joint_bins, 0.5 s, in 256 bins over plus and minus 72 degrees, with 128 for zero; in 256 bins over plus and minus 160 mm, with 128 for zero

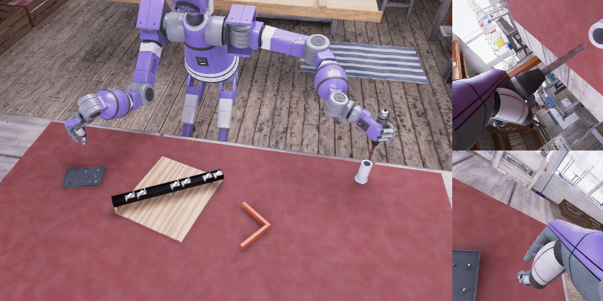R joints 80 -2 15 73 -55 -112 70, 577 -361 95, 0 0 -100, -25 -97 0, 9, tips 15 30 124, 15 64 125, 6 44 74, -10 40 66. L joints 112 84 -92 73 8 -56 5, 453 797 239, -28 95 -14, -96 -26 12, 0, tips 35 -62 103, 20 -36 74, 6 -37 73, -10 -33 70. Torso joints 354. Base. Camera 1501 429 1082, -70 -15 -70, -21 98 -1

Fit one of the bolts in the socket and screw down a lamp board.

128 128 128 128 128 128 128 23 128 128 128 128 128 128 128 128 128 128 128 128 129 129 130 129 129 127 124 0 127 125 126 128 129 127 128 128 126 129 128 126 128 128 128 128
